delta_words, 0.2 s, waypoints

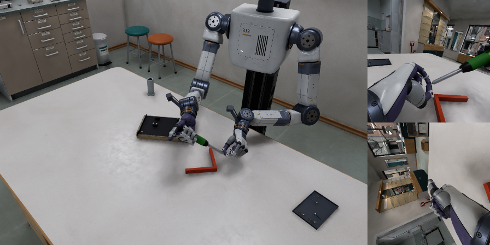R 23 623 788, 35 -41 -84, -52 66 -54, 0, tips 54 100 78, 23 34 62, 5 30 65, -11 33 71, -28 43 75. L 166 789 847, -69 54 -48, -35 33 88, 0, tips 19 -40 106, 20 -53 108, 7 -45 62, -10 -43 56, -22 -42 51. Base. Camera 856, 0 59 81, 100 0 0

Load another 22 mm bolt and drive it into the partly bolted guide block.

R left 1 up 2 tipaway 0t500500500i499501499m500503496r500502497l500501500 L right 2 cw 1t501496498i500504498m500500501r500500500l500500500 B500499500
